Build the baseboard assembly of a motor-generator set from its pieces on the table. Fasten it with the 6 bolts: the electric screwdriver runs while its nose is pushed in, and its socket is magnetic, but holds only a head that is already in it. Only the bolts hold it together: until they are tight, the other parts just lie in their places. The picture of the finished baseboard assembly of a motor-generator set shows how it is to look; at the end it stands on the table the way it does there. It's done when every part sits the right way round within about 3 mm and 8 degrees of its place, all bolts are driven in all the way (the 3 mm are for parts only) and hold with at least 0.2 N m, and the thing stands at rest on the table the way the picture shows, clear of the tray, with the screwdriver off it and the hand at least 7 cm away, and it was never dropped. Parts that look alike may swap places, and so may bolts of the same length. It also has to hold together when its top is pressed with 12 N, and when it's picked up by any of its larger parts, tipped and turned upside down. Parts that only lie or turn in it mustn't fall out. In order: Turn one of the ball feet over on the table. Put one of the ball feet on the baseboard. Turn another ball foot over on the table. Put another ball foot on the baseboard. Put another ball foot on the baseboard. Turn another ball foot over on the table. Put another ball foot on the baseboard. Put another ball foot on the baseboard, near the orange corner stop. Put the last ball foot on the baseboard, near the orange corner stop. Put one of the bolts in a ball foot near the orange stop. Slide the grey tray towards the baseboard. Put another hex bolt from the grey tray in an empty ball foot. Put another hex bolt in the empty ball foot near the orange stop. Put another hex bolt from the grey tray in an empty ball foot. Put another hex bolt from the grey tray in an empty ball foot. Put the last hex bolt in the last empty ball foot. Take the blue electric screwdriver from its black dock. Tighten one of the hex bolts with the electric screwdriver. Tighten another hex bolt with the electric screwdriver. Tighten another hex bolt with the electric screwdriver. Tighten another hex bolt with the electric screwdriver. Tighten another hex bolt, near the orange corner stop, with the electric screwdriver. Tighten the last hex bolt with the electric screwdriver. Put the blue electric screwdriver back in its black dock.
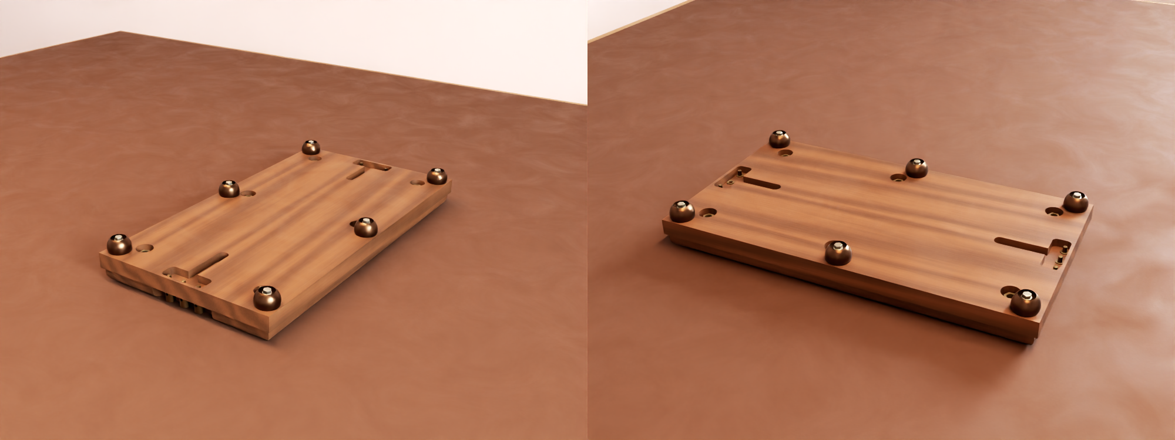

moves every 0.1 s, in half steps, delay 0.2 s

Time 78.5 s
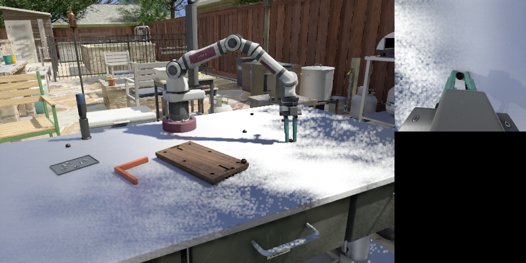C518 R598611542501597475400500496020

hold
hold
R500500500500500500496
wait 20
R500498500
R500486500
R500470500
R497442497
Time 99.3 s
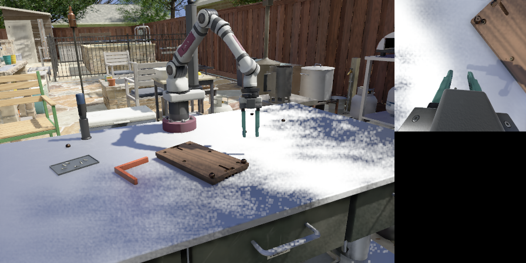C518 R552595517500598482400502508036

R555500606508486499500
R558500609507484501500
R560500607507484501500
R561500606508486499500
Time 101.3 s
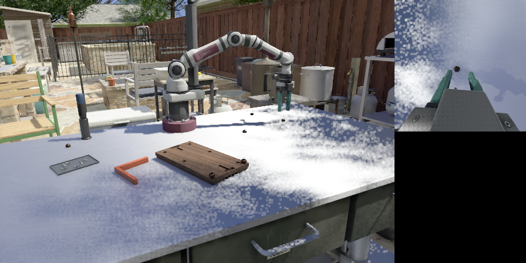C518 R610599618499600498406498465040

R502512501501500498496
hold
hold
hold
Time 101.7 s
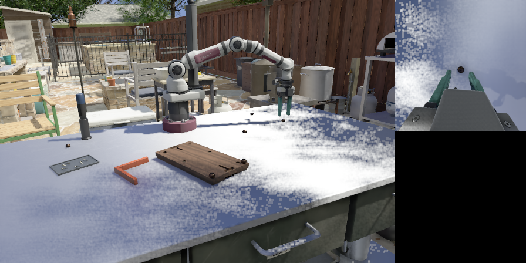C518 R612605620499600499407499464043

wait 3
R500500500500500500503
hold
hold
R500500500500500500496
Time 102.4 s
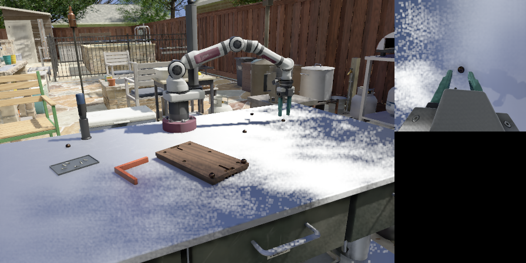C518 R612605620500600499407499464041

hold
hold
hold
hold
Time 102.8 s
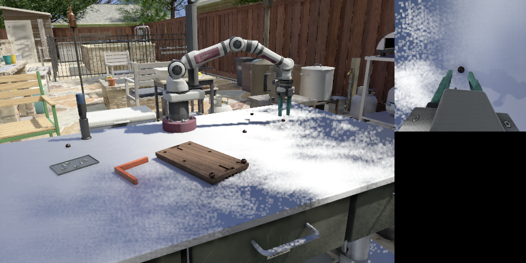C518 R612605620500600499407499464038

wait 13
R500504500500500500496
R498512499
R497520497
R497526497500500500497
R498526499
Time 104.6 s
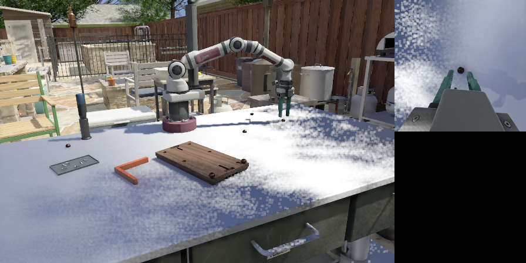C518 R611607620499600499407499464034

R500522500
R501514498
R501506498
hold
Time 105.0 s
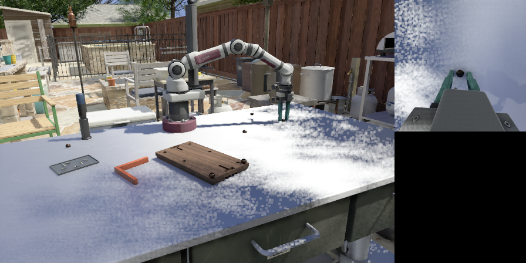C518 R611612620499600499407499464031

hold
R500500500500500500496
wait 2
R500500500500500500496
hold
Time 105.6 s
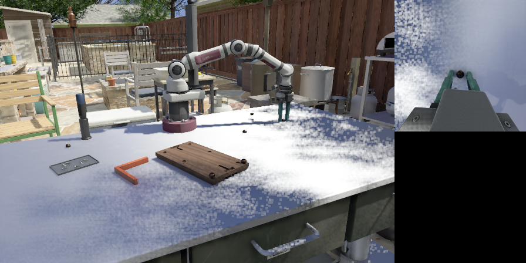C518 R611612620499600499407499464027

R500500500500500500496
hold
R500500500500500500496
hold
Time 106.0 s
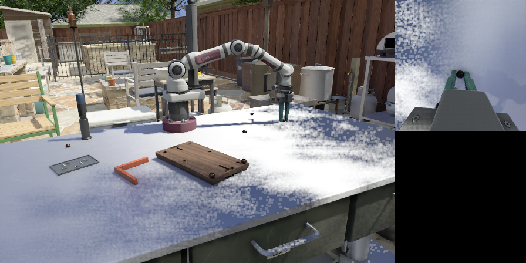C518 R611612620499600499407499464020

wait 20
R500492500
R502478501
R498454499
R493428492
R478424470500502500500
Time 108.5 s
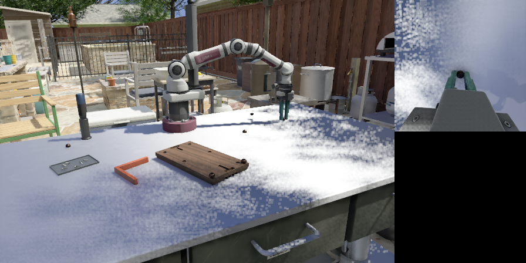C518 R611607620500600499407499464019

R461444440499506502500
R444470416500508503500
R436488407500508503500
R431498408499508502500
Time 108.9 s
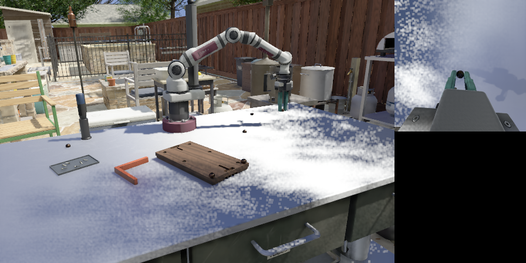C518 R605596609501600499406500467019

R429500409497508503500
R428500411497510503500
R427502412497510503500
R423502414499510502500
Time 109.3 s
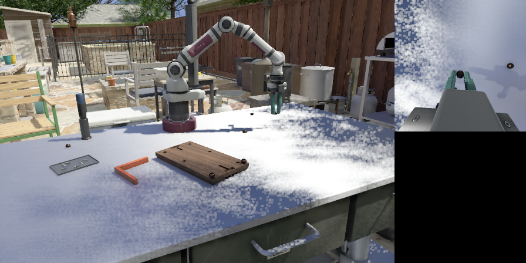C518 R592595593500600500404500471019

R420500415500510503500
R420500415499512504500
R420500417497512503500
R419500419497512503500
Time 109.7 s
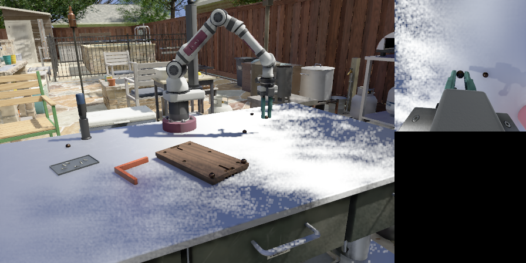C518 R577595575500600500402500479019

R418500421499514502500
R419502419499514502500
R420502420497514503500
R422502419497514503500
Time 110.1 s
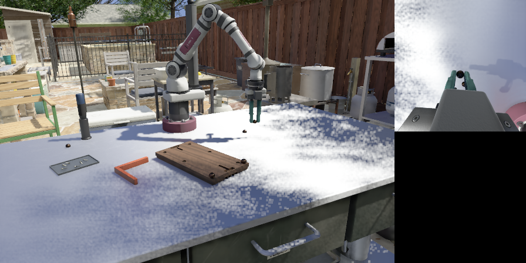C518 R559595557501600500401501489019

R423502417497514503500
R423500414499514502500
R424500413497514503500
R425500411497514503500
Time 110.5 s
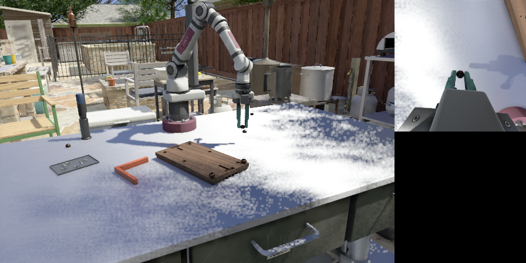C518 R543595540500600500400500498019

R426502410497514503500
R426502410499514502500
R428500408499514502500
R430506412497512503500
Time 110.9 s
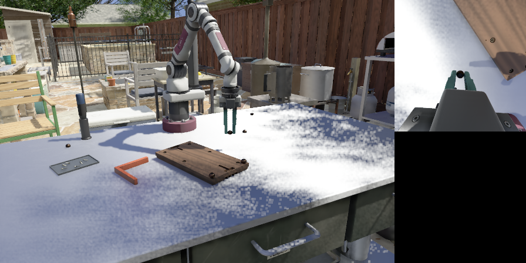C518 R530595525500600500400500507019

R436516420497510503500
R453526441499508502500
R475532470
R493528489
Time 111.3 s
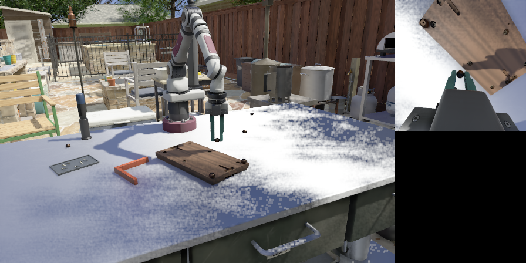C518 R516598507499600501401499515019

hold
hold
R500500500
hold
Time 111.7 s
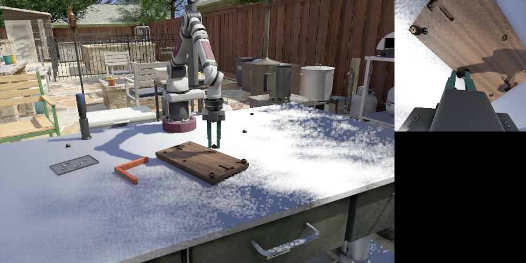C518 R515602506499600500401499516019

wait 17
R500506500
R500516500
R500518500
R500514500
R500508500
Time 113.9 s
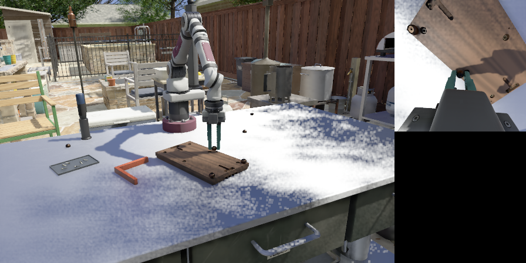C518 R515604506499600500401499516019

hold
R500502500
R500502500500500500515
R500502500500500500510
hold
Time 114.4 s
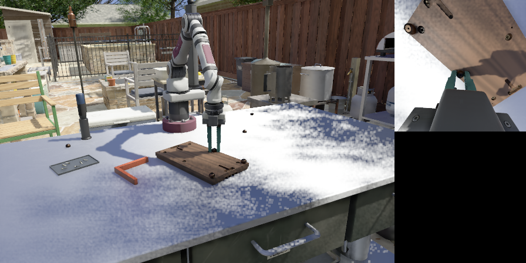C518 R515605506499600500401499516019

hold
hold
hold
hold
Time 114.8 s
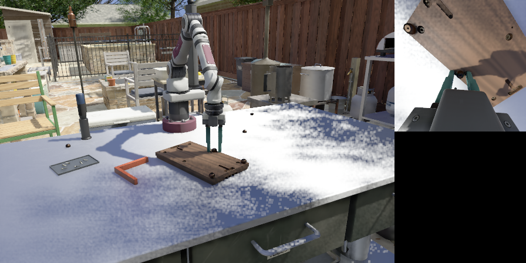C518 R515605506499600500401499516029

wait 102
R500492500
R502476501
R513460513500500497500
R535450530502500491500
R555458552508502483504
R572478573512504479500
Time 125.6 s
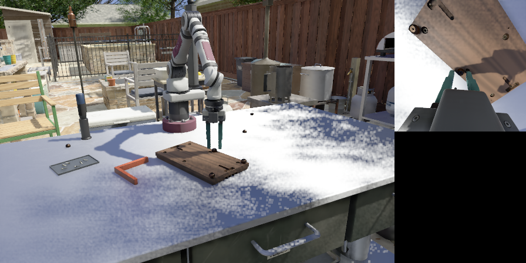C518 R517600507500600499401500516029

R579494587516502477500
R581498594519502474500
R578500597521502474500
R576500600521504474500
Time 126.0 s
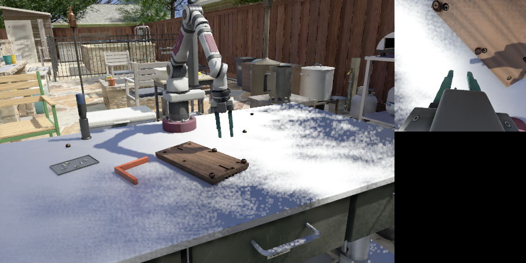C518 R531595522514599507402513518033

R571500603523504475500
R565498604527504476500
R562498604529502477504
R560498607530502478500
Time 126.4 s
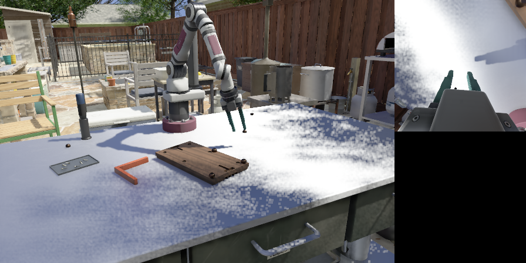C518 R546595543531593520406526523033

R556498609531502481500
R552498611532504482500
R549500614533504485500
R545500616534504486500
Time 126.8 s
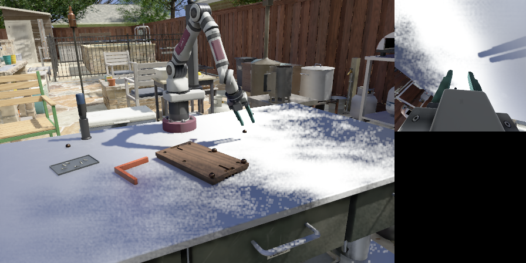C518 R558595565543583537410532530037

R542500616534504489500
R539498614535504492500
R533498615533502494505
R528498618534502496500
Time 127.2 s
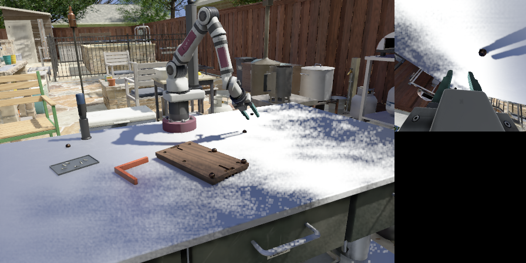C518 R567595588550569553414531540037

R525498618532504498500
R521500617533504501500
R515500618532502502500
R511500617530502504500
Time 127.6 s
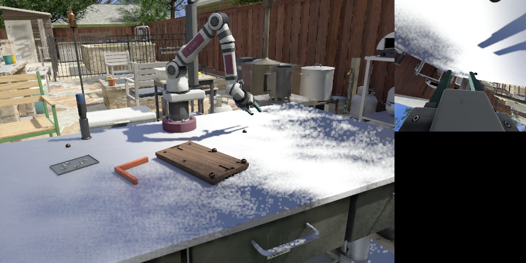C518 R573595612552555565415523548042

R507500616529502505500
R502500618528502507500
R498510607525502507500
R496526587521502506500
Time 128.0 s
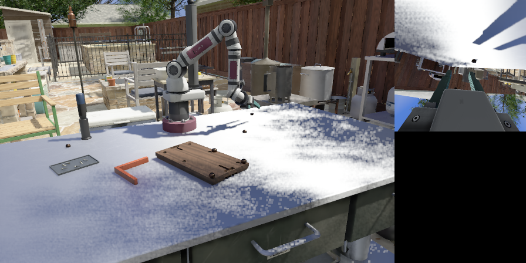C518 R576595636551543574416510553042

R496538559515502504500
R499542530
R499532507
R500516500
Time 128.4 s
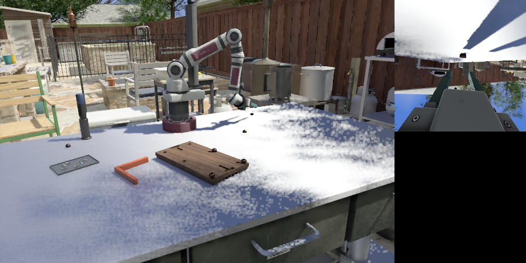C518 R575600652551536578416500554042

hold
hold
hold
hold
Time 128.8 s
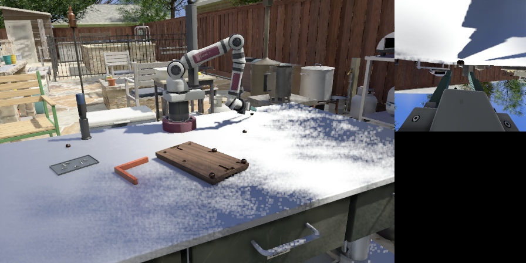C518 R575603652551536578416499555042

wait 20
R500502500500500500496
R503510503
R505518504
R508524506
R508526506500500500496
R505522507
